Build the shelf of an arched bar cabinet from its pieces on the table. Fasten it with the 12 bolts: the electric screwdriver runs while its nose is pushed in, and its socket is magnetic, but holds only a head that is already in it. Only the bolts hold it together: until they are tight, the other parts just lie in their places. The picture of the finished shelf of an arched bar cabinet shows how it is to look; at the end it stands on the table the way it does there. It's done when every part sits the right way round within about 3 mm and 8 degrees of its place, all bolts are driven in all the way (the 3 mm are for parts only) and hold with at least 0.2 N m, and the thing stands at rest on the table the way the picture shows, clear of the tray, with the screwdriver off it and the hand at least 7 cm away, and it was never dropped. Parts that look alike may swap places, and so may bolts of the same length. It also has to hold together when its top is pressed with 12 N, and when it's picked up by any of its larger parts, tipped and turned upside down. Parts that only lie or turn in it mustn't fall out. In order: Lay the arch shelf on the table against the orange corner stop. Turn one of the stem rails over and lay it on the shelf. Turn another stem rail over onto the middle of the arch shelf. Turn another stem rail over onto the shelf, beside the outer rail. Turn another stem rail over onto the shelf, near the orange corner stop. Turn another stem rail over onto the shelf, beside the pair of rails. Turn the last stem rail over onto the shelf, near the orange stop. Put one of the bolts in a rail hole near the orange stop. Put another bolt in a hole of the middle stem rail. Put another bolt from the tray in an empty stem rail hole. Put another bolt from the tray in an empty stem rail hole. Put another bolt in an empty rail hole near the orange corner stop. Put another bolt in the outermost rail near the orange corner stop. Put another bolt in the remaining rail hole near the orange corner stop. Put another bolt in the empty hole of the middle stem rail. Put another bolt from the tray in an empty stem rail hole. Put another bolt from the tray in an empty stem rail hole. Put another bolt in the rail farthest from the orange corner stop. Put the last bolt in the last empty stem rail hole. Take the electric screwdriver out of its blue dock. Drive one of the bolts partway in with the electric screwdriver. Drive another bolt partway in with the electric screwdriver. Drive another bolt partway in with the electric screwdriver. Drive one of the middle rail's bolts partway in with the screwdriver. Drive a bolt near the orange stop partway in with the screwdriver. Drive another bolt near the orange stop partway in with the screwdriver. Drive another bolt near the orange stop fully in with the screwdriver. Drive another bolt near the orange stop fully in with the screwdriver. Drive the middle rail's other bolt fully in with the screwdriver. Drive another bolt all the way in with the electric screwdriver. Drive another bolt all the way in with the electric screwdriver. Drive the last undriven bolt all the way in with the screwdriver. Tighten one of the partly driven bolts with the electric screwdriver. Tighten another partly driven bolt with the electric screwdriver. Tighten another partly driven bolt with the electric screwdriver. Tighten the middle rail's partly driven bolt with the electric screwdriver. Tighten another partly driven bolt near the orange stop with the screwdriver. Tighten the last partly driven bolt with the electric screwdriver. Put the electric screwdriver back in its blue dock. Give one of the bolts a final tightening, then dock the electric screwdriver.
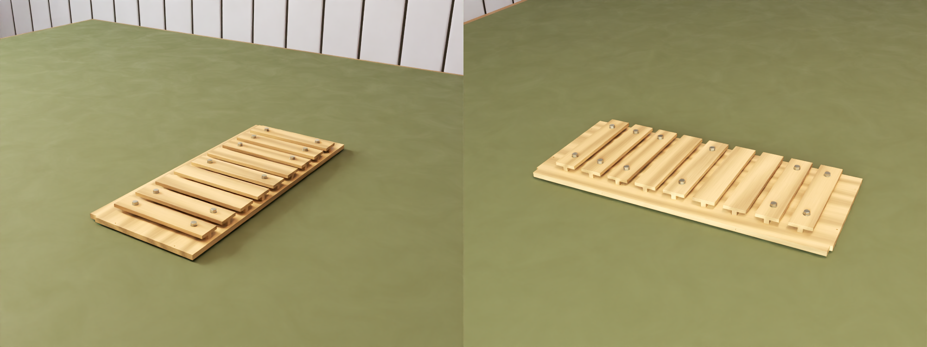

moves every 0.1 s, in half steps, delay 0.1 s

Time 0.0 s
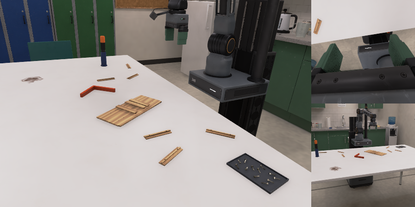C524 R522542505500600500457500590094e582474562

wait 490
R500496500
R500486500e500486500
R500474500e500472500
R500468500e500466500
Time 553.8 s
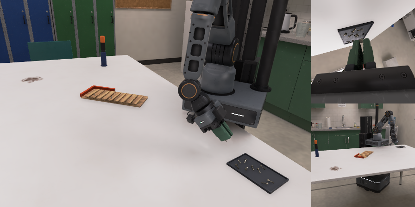C524 R558600416561574472562478576006e541482451

R429500568522520512500
R429502568522520512500
R429504568522520512500
R429502568523520514500
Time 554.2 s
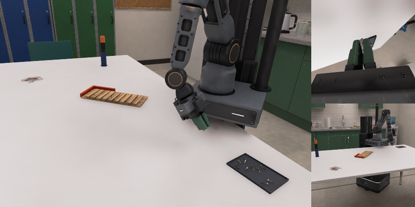C524 R542601431551583476574472561006e537479461

R428500566523520514500
R426500567522520512500
R427502569522520512500
R427502569523520514500
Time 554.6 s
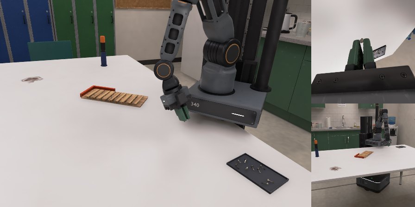C524 R527601446540590483585471544006e535477470

R427500569523520514500
R425502569523520514500
R425504569522520512500
R427504569524520511500
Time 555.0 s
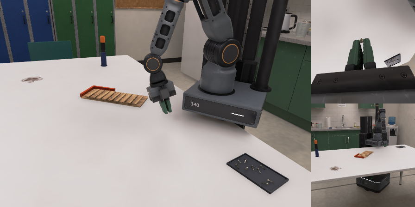C524 R511601461530595492593473526006e532477477

R425502569525520513500
R424500567523520514500
R425500569522520512500
R425500569522520512500
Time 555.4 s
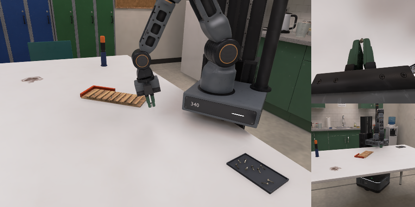C524 R495601476521598504597478507006e527479481

R425502569523522514500
R426502571523522514500
R426502571522520512500
R425500569522520512500
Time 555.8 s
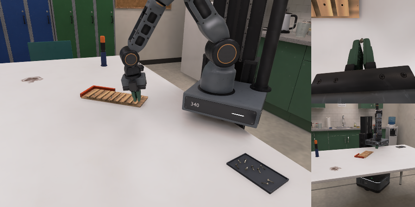C524 R479602491514597517599488488006e521483486

R428500566522520512500
R437500559521516513500
R450502547516512510500
R466506531511510507500
